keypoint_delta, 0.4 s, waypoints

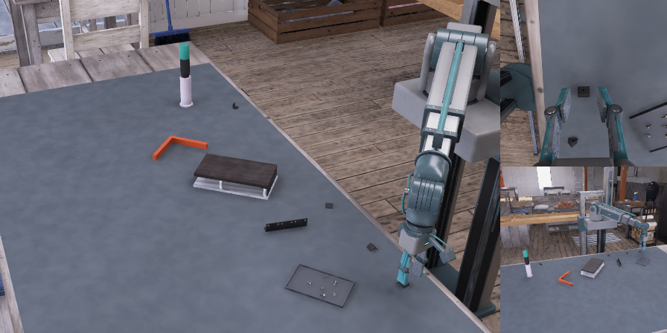R 406 1050 1189, 0 100 -1, -82 0 -57, 38. Base. Camera 1097, 1 54 84, 100 -2 0

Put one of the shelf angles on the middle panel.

R501535501493500495506500504
